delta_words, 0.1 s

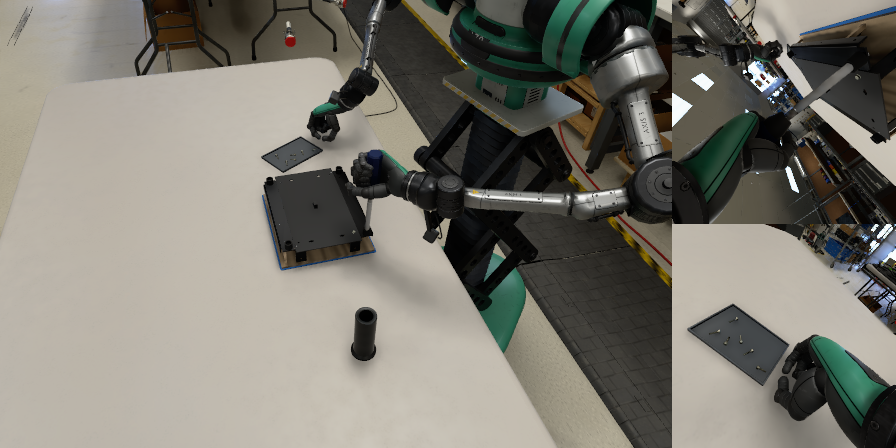R -35 804 1208, -9 98 -19, -81 4 59, 0, tips 18 37 107, 19 57 108, 6 43 74, -10 40 66, -21 39 60. L 15 620 785, -100 7 -4, 3 -13 -99, 0, tips 35 -64 103, 20 -38 67, 5 -37 67, -9 -33 63, -22 -31 60. Base. Camera 819, 0 68 73, 100 -1 0

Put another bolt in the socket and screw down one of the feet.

R right 0t500499500i500500501m500500500r500500500l500500500 L down 1 tipaway 0t500499499i500493491m500491491r498489490l500490488 B500500500
